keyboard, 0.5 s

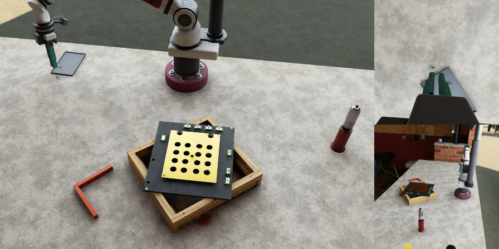R -526 909 1170, -1 99 -15, -66 11 75, 8. Camera 966, 0 73 68, 100 0 0

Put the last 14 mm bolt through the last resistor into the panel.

> d1 s7 i1 q31 j2 z3
